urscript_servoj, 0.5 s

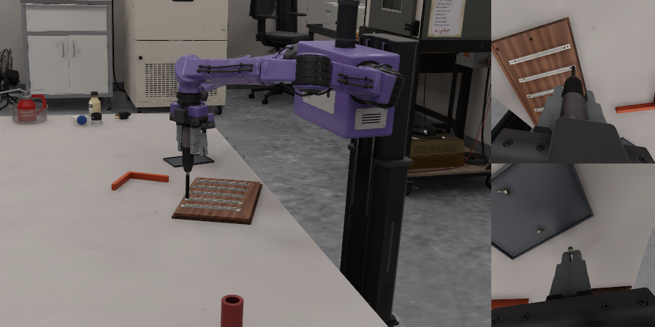R joints 50 71 118 118 -63 -91 -10, 415 -233 50, -6 31 -95, -98 17 12, 3. L joints 105 22 74 76 75 100 -125, 575 91 165, 1 1 -100, 57 -82 0, 32. Torso joints 687. Base. Camera 1130 1771 667, -38 -88 -29, -92 39 4
servoj([0.8762, 1.2346, 2.0536, 2.0593, -1.0943, -1.5962, -0.1711]) # right
rq_move(248) # right
servoj([1.8282, 0.3918, 1.2843, 1.3297, 1.3011, 1.7493, -2.1847]) # left
rq_move(169) # left
set_torso([0.687])
set_base([0.000, 0.000, 0.0000])

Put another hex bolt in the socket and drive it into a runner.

servoj([0.9049, 1.1202, 1.9979, 1.9529, -0.9822, -1.4178, 0.6998]) # right
rq_move(240) # right
servoj([1.8165, 0.3928, 1.2854, 1.3260, 1.3043, 1.7399, -2.1860]) # left
rq_move(196) # left
set_torso([0.685])
set_base([0.000, 0.000, 0.0004])
